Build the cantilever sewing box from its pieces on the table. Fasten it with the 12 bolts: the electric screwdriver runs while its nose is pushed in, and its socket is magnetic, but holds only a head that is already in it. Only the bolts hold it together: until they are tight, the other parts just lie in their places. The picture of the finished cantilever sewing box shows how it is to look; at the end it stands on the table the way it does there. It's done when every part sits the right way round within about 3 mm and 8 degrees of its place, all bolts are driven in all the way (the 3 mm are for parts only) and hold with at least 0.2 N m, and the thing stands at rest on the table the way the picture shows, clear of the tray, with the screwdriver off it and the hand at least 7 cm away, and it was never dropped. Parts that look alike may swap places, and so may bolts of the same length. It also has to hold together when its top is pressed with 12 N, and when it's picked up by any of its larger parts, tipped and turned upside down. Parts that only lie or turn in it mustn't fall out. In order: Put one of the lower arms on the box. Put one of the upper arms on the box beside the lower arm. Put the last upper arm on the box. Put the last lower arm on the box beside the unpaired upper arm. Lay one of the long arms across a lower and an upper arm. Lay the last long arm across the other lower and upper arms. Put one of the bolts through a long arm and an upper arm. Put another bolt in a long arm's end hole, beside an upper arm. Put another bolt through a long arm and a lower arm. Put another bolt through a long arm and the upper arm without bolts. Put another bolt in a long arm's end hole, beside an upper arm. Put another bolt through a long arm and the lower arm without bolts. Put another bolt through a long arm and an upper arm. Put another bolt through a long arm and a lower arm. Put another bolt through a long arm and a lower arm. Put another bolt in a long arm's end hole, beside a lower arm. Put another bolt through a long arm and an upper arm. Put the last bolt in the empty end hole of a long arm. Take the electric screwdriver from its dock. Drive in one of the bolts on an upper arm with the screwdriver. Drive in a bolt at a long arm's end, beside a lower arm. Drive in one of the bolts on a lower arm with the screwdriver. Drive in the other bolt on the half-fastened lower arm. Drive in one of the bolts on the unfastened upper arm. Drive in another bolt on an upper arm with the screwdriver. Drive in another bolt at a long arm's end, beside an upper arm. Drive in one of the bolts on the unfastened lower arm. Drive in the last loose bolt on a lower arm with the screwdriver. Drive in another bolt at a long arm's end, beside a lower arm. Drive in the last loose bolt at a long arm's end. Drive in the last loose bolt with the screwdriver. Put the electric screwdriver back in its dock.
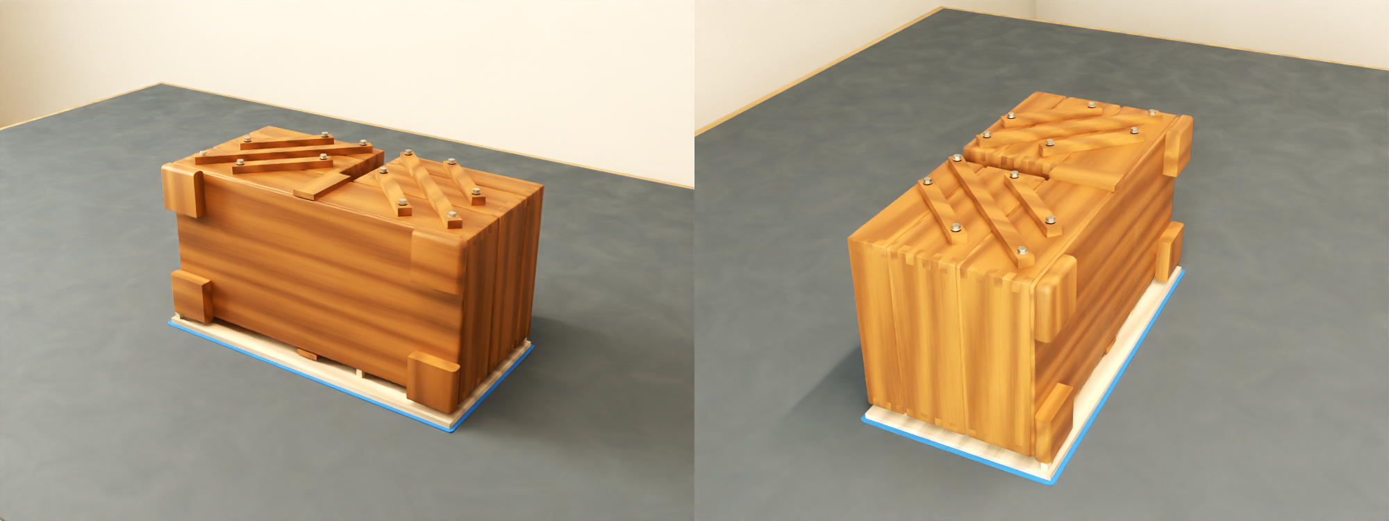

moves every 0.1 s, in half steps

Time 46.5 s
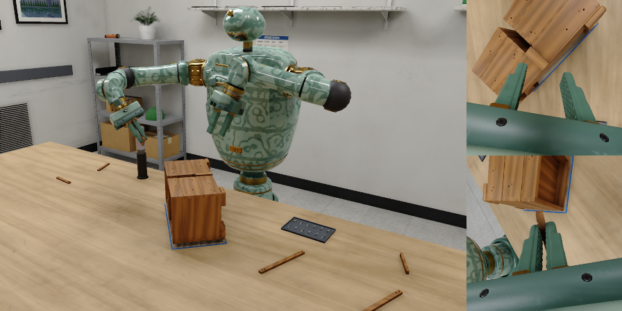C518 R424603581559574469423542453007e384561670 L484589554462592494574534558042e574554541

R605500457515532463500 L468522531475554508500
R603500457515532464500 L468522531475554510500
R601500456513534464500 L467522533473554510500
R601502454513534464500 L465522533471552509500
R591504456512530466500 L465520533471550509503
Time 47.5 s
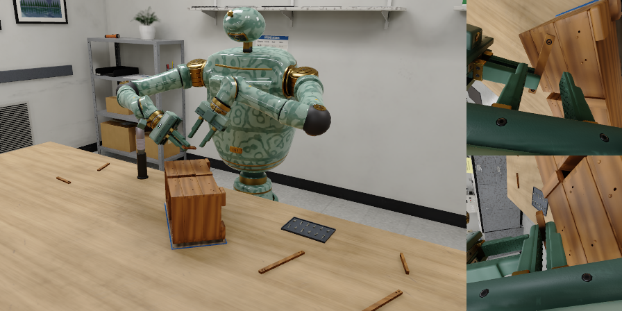C518 R462603563573550454442581496007e390573653 L466600569443582495576550459041e561573542

L491506510491516504500
hold
hold
hold
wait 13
L498502500500500500487
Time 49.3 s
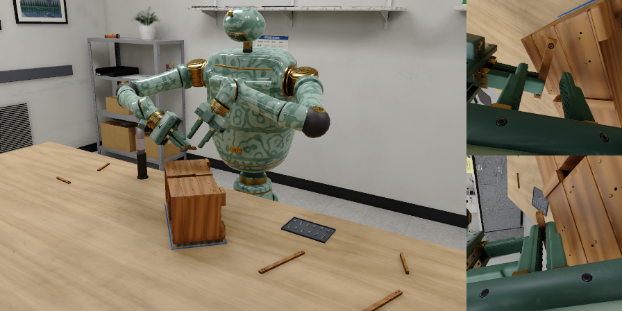C518 R462604563573550454442581495007e390574653 L466600570442581495574550455041e561574542

L490512498
L486522499500500500496
L486522499
L490516500
L496508501
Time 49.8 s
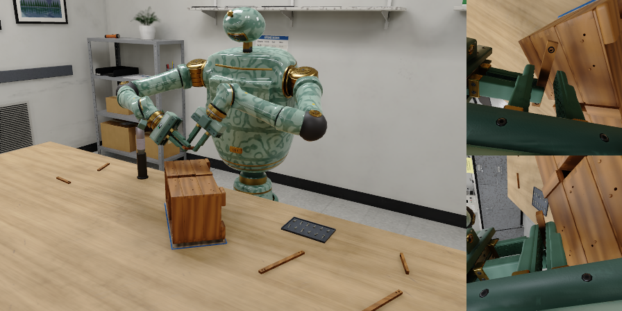C518 R462604563573550454442581495007e390574653 L463605569442582495574550455026e559577543

hold
hold
L500498500498500501494
hold
L501498502500500500500
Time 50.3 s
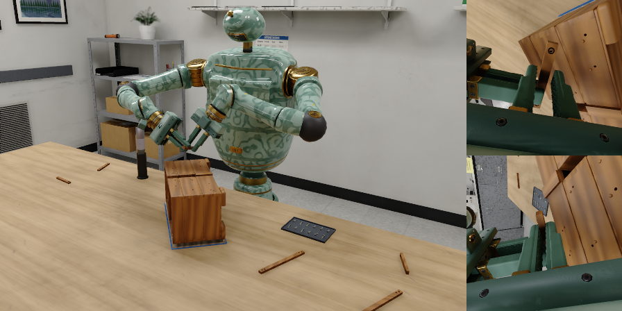C518 R462604563573550454442581495007e390574653 L462605569442581495574550454020e559578543

hold
L500500500500500500480
L500500500
hold
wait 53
R502498500500500500514
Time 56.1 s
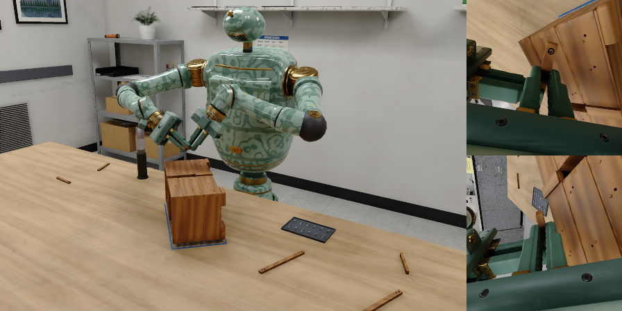C518 R462604563573550454442581495007e390574653 L463605569442581495574550454010e559578543

R502498500500500500510
hold
hold
R500500502500500500513
hold
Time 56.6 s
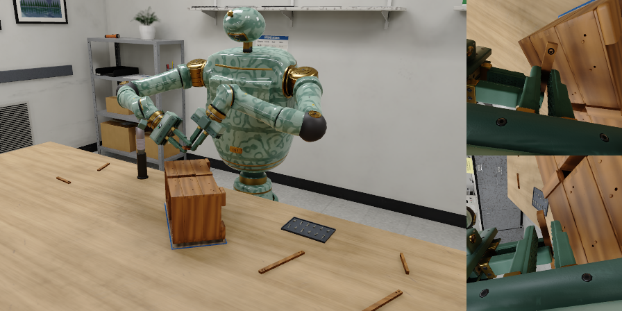C518 R462604563573550454442581495030e390574653 L462605569442581495574550454010e559578543

hold
hold
hold
R492492506
R478484515500500500513
R454480530506500510500
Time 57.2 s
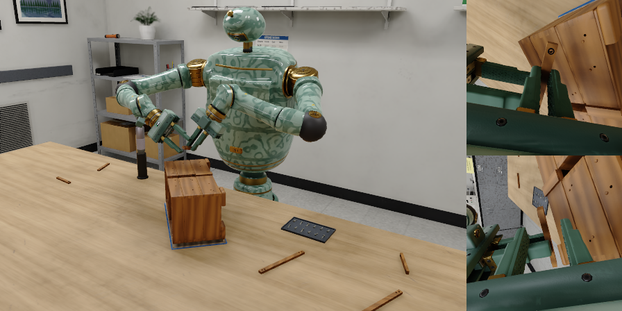C518 R459602566573551454441581496043e389573655 L462605569442581495574550454010e559578543

R433480548515500524517
R420484559524500539500e477418536 L508490502
R413490563530500548515 L518476502
R408492566532500553500 L518476494501502488500
R405492570534500554514 L511488482502506467500
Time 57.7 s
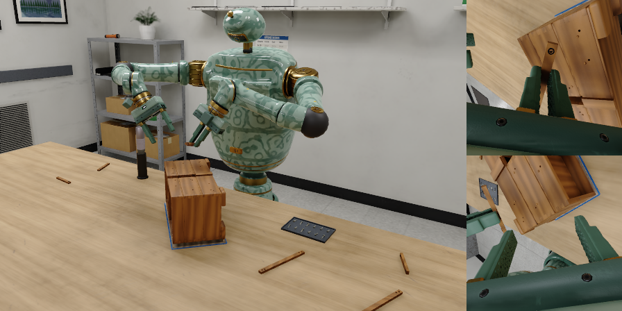C518 R437599581546583469415552512086e384555665 L465602568447585496576546454010e560574542

R401492571534500554500 L499504471501508453500
R401490571534500554510 L491514467500510447500
R410488565533500551500 L488518466502510447500
R423486556529500544503e509444504 L490518467502508449500
R442488544521500532500 L492514473500506459500e429472520
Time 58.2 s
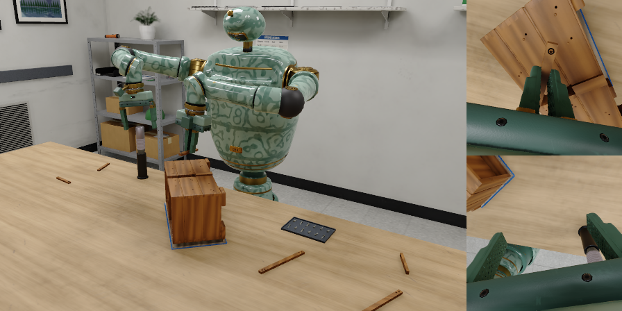C518 R414596597507600494402508520100e385540669 L463606559491600501585508447010e541560543

R461490532513500522500e505470503 L494508482498504473500
R479496520509500513500 L496508491499502485500e473498508
Re505486497
hold
hold
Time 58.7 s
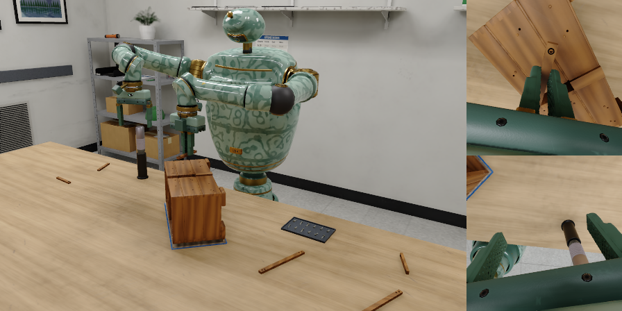C518 R410595601500600499402500520100e386536669 L462607558500600500584500446010e534558546

hold
hold
hold
hold
hold
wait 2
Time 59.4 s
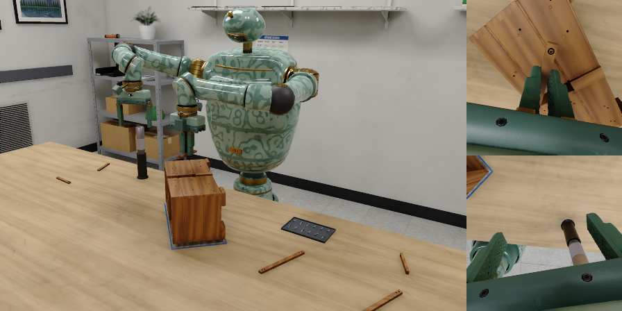C518 R410595601500600499402500520100e386536669 L462607558500600500584500446010e534558546

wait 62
L506504501
L516516502
L526528502
L533534502
L530536503
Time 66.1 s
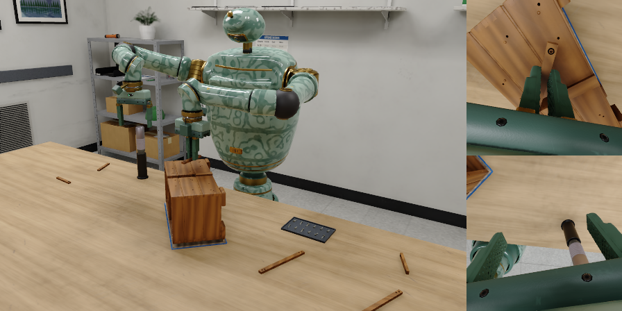C518 R410595601500600499402500520100e386536669 L467612558500600500584500446010e538562544

L518530502
L506524501
L502516500
L502512500
L500508500
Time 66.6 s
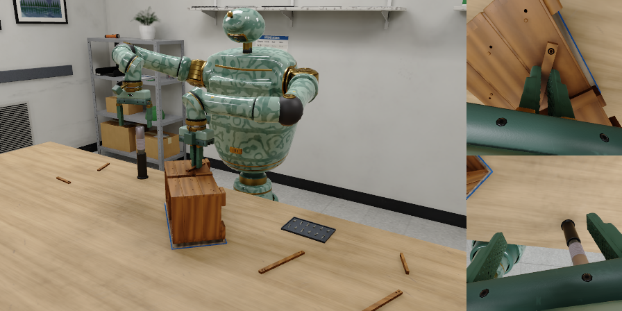C518 R410595601500600499402500520100e386536669 L469618558500600500584500446010e540566544

L500506500
hold
hold
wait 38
R497502503
R486510515 L502500500
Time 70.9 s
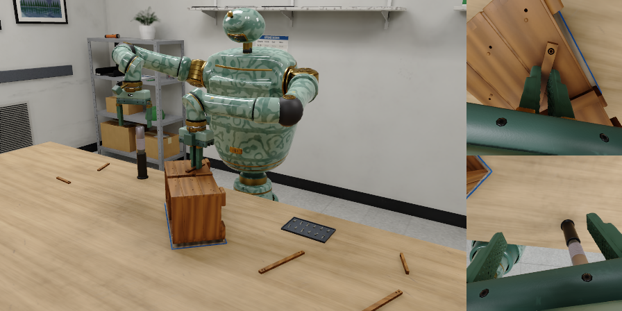C518 R409596601500600499402500520100e386536669 L469619558499600500584501446010e540566544

R471520528
R453532542
R440540553 L502498500500500500514
R434546562 L502498500500500500504
R433548564 L501498502500500500495
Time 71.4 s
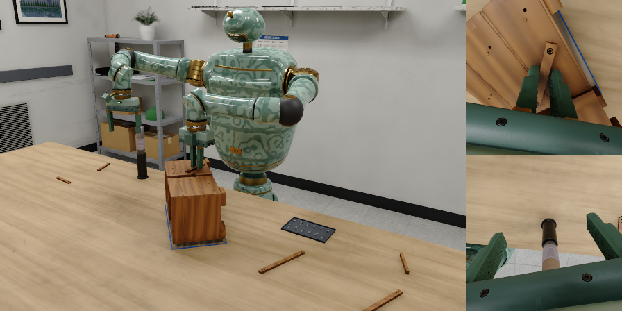C518 R395606614500600499402500520100e383542684 L469619558499600500584501446014e541566544

R431550564 L500498502
R429548563 L500494500500500500507
R427548563 L500482498
R427548563 L499468496500500500527
R429548563e510518546 L494460492
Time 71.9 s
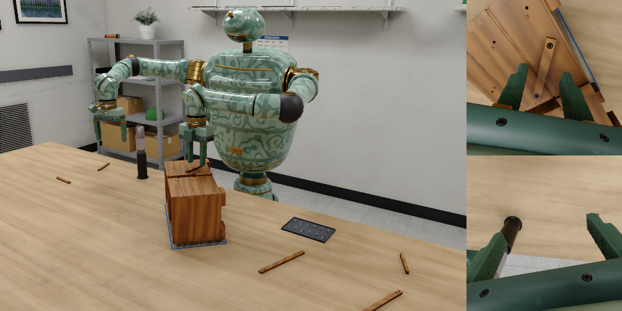C518 R376619631500600499402500520100e385551700 L469614558499600500584501446041e540564543

R430548561 L490460489500500498510
R428548561 L492468490
R428550561 L496482493
R430548561501498502500 L499492498
R430546561
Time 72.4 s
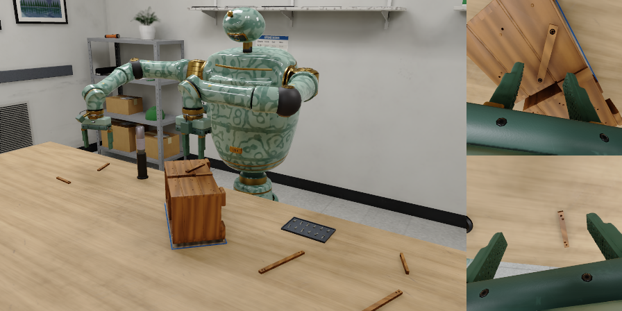C518 R356633647500600499402500519100e387555708 L467608556500600501584500446050e539559544

R430544561500500502500
R432542560
R442536552
R455530541
R469520527
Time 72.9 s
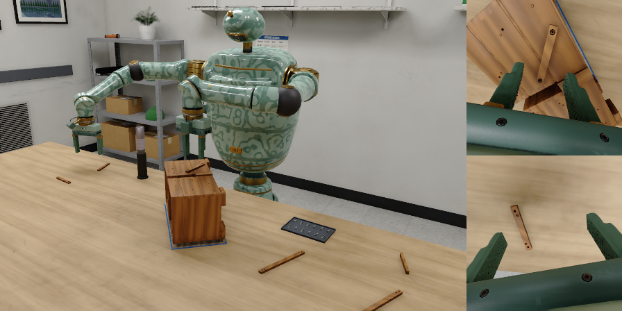C518 R341643661499600499402500520100e387558708 L467609556500600500584500446050e539559544

R482512516
R492504506
R498500501
hold
L500498500
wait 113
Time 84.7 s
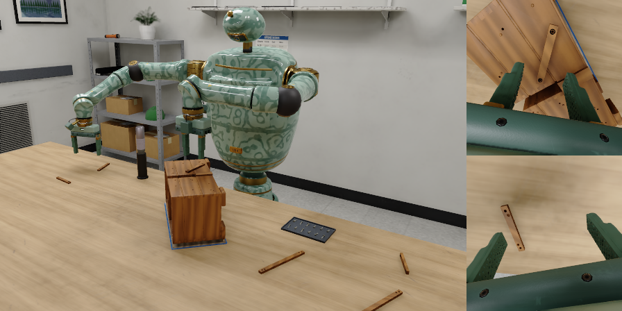C518 R339644662499600499402499520100e387558707 L467608556500600501584500446050e538559544

R502500500500500500481
R515510497
R530524493500500500460
R544536490500500500466
R552544490500500500467
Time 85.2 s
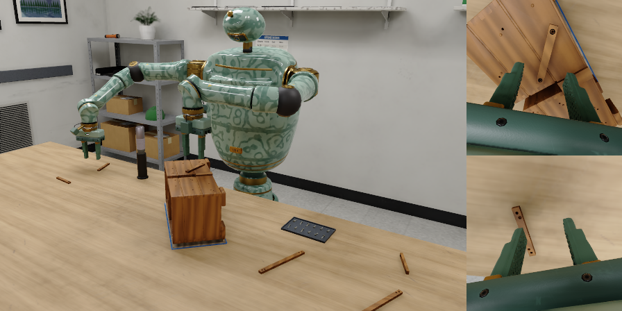C518 R346650660499600499402499520032e387559708 L467608556500600501584500446050e538559544

R551546492
R543542492
R526534496
R510526500
R502514500
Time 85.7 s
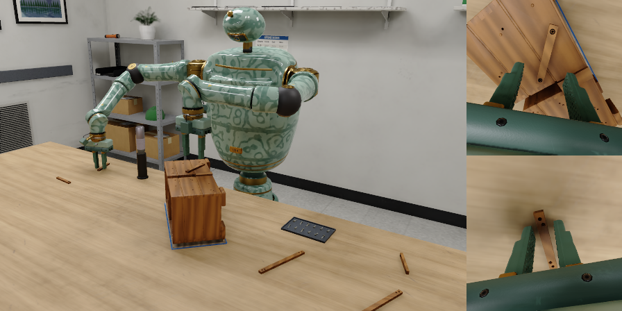C518 R354660659499600499402499520025e387561706 L467608556500600501584500446050e538559544

hold
hold
R501498502500500500495
hold
hold
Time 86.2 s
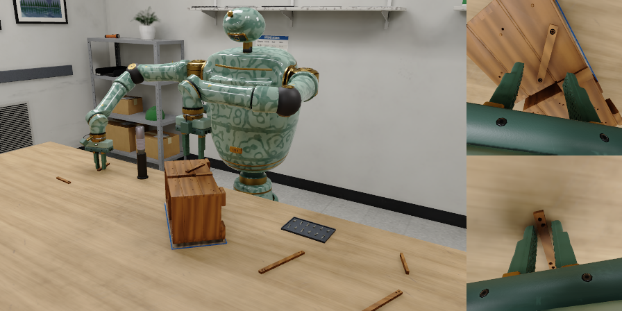C518 R354660659499600499402499520020e387561706 L467608556500600501584500446050e538559544

R500498500500500500480
hold
R500500500
hold
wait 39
R500486500 L502496500
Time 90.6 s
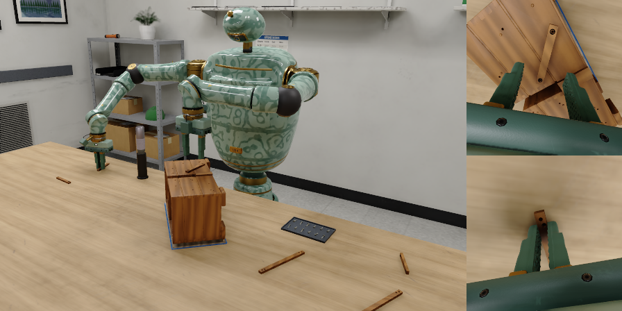C518 R354659659499600499402499520011e387561706 L467608556500600501584500446050e538559544

R500468498 L502492500
R508446494499508496500 L501488502
R521430489498522489500 L500484502
R532422479498536481500 L500478500
R542424471498546475500 L502474500500500502500
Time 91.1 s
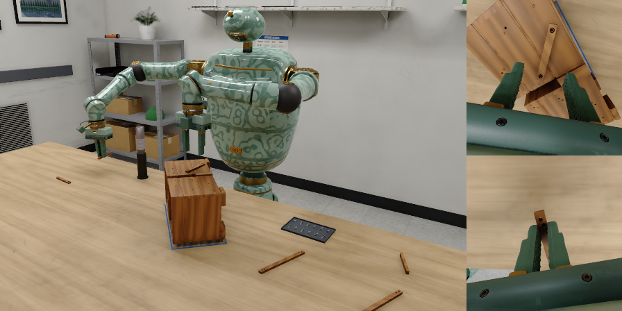C518 R358643655508600497408508538011e389559712 L467604556500600500584500446050e538556544

R550426465499552471500 L501472502503498505500
R552426463499554469500 L501470504506496508503
R550426463499556469500 L501472504512496511500
R550424463499556469500 L499474504513496515495
R551424461501554469500 L499476504515494516500
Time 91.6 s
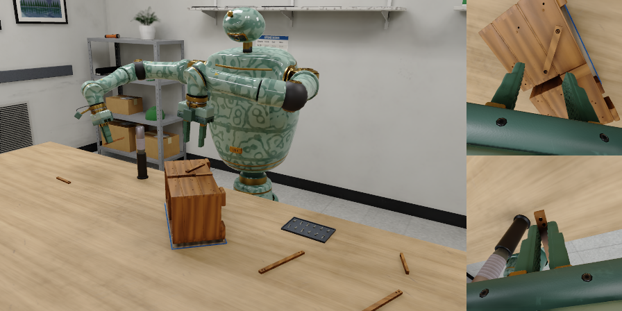C518 R371623646530594486442530576011e390557714 L467597557490599508585513449048e543555543

R551422459504552468500 L499476504515494516500
R549422460506550465500 L499476506515494516500
R546422462509550463500 L499478506515494516500
R548422464513548462500 L499478506515496516500
R552422465515544463500 L499476504514496518503
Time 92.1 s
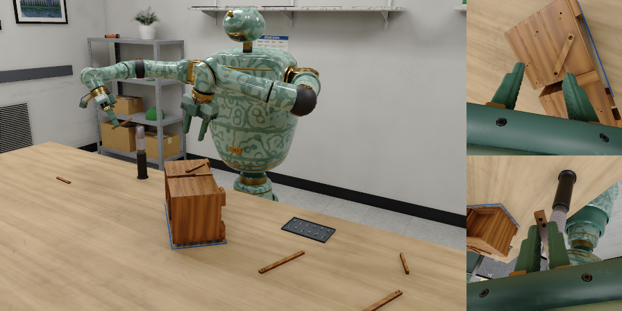C518 R384603635550583475493532594011e389556714 L466591558475595521584532456049e549558541

R550420463516542461500 L501476504514494518500
R549418460516544459500 L501476506515494516495
R546420462516542459500 L501476506517494516500
R546420464518542459500 L499476506517494516500
R546420462520540458500 L499476506515494516500
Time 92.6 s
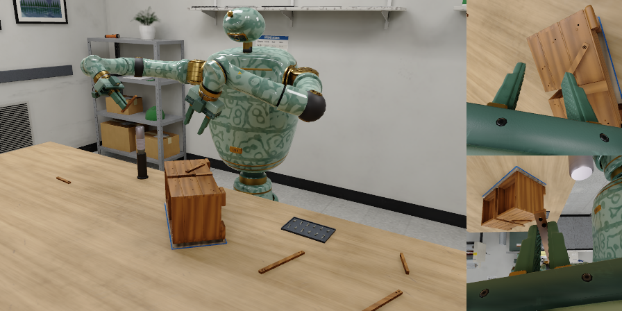C518 R396581625566566465539510592011e388554711 L466585559460586531580550467046e556562540

R546422462521538456500 L499476506515496516500
R546422462521536454500 L499476506515496516500
R546422462523534454500 L499476506514494518503
R547426460526530453500e495486485 L499474506514494518500
R549434460528526451500 L499476504515494516496
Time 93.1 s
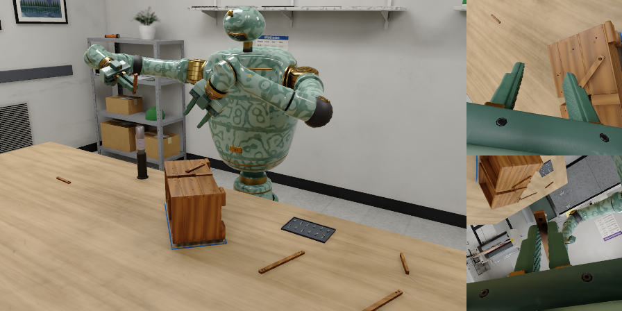C518 R408561614577545456560469574011e387551708 L466578560446574540573565478049e562566541

R552450457528522451500 L499476506515496516500
R556470454528520451500 L499476506515496516500
R562486447531518450500 L499472504515494516500
R571502445531516448500e491496469 L499474504515494516500
R573508444533512450500 L499474506514494518500
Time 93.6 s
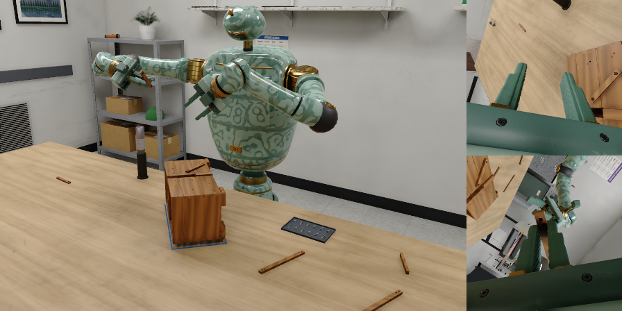C518 R425556601586521452545426550011e385550701 L465571561434559546563577491043e566570542

R573508444534508451500 L501474504514494518500
R571510443535504449500 L501474502515494516503
R571510443533502448500e491508436 L500474502515496516500
R571510445534500451500 L499476504515496516496
R570510447534498451500 L501478504513496515494
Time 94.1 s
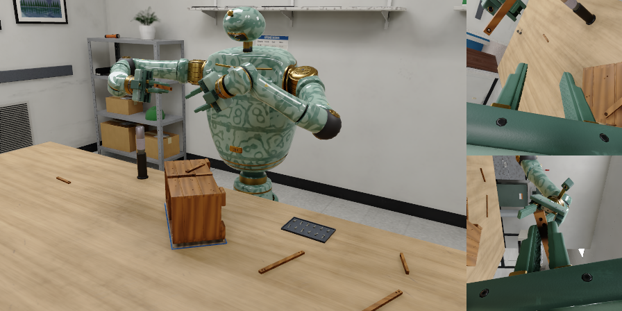C518 R444558586589495454505402520011e383552685 L465565562424543549551586505040e570576543

R570510449534498451500 L501478504511496513500
R568510447534498451500 L501482502510496511500
R564510448532498452500 L502486500508498508500
R557510450529498458500 L502490500506498508500
R544508461522500466500 L501492502505498505500
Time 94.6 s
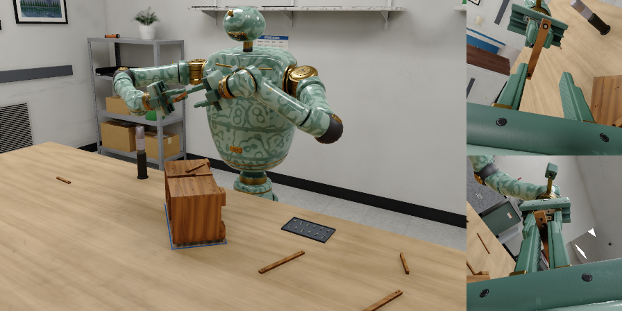C518 R460561572583472453464407491011e384561665 L465561562419532549544589513040e572580544

R530506476516500477500 L501494502
R517504490507500487500 L501496502501500502500
hold
hold
hold
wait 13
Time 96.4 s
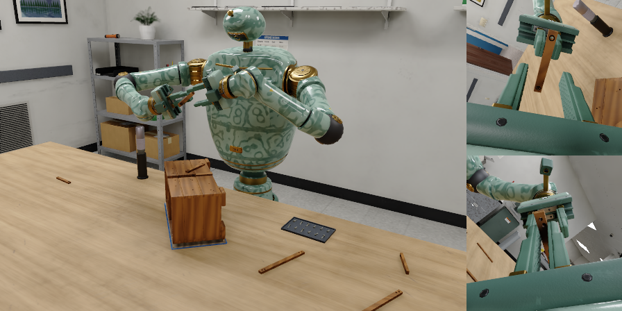C518 R463561570581468451456411486011e386566661 L466561562419531550542590514040e572580545

L500498502500500500488
L490502506
L479508511498500500500
L474510514
L476508513
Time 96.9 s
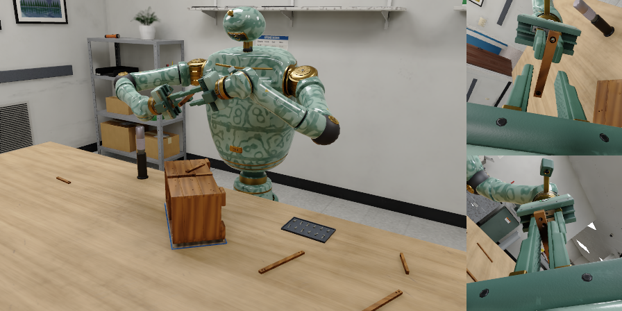C518 R463561570581468451456411486011e386566661 L462562564419531550543590513028e569581545

L486504509
L495502505500498500503
hold
L502498500500500500489
hold
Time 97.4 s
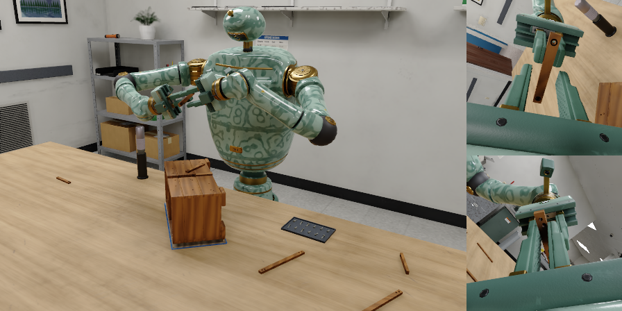C518 R463561570581468451456411486011e386566661 L460563565419531549543589513026e567582545

hold
hold
L500500502500500502480
hold
L500500500500500500500
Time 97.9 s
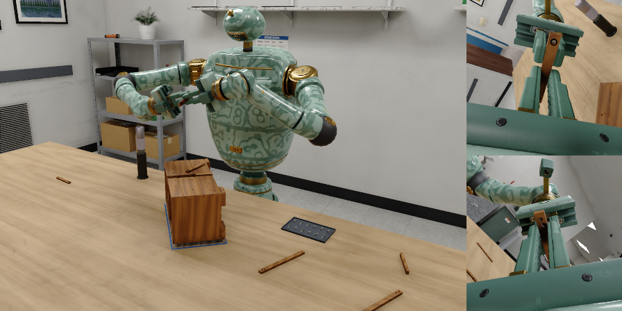C518 R463561570581468451457411487011e386566661 L460563565419531549542590513010e567582545

R502498500
hold
L501498502
hold
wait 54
R500500500500500500515
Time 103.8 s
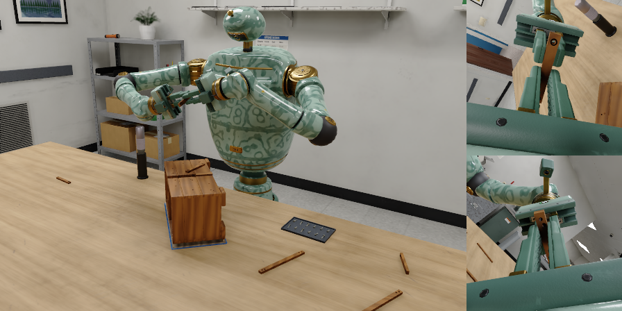C518 R463561570581468451456411486011e386566661 L460563565419531549542590513010e567582545

R500500500500500500507
hold
L500500500
R502498500500500500513
hold
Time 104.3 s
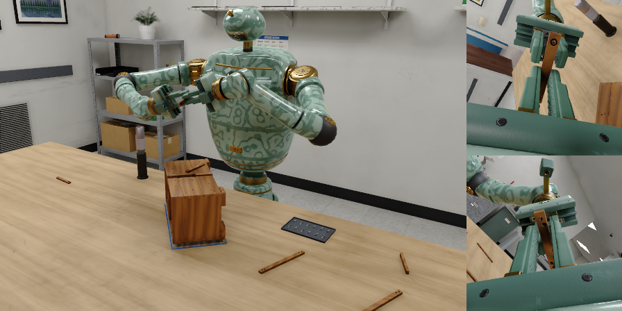C518 R463561569581468451456411486026e386566661 L460563565419531549542590513010e567582545

hold
hold
R492502506 L507496498
R478506515 L521492491
R466514523498500510508 L526504488494502492500
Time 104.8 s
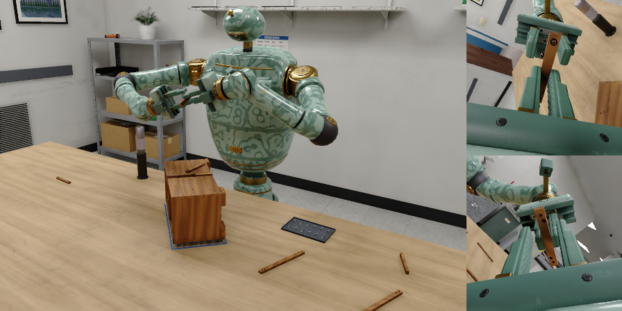C518 R461562571581468451456411486031e385565663 L462562564419531549542590513010e569581545

R460524529493496529500 L513532491480508479500
R460530529489494545516 L495558495469512466500
R463530526487494554500 L482574500463514458500
R465530525486492558523 L476578505461512458500
R466530523486492560500 L474578506461512458500
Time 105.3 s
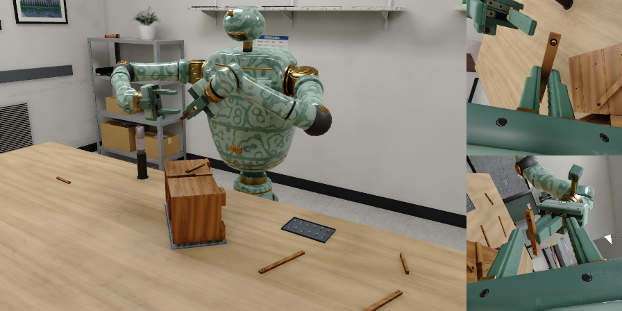C518 R451569578590497456494400495054e383554671 L460577563438565544566574486010e560572542

R466532523486492560508 L474576504461514458500
R464530522486492560500 L475574502461514456500
R462528522486492560507 L475572502461512458500
R462528522488488559500 L475570502461512458500
R459530523490484559507 L477566503462514460500
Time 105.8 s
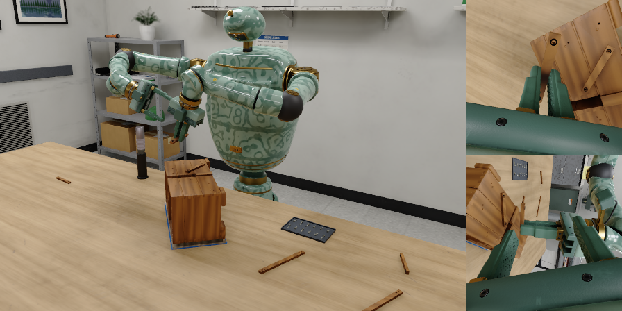C518 R441577583583539461546412510069e384542676 L453598564474594521584533457010e538562545

R457530525490480557500e512452503 L479562503466512463500
R457530525493476556505 L483550504472510471500e426484534
R459528525497470555500 L487534501480506479500
R460524528500466553505 L494514501488504489500
R462526528502464550500e511474482
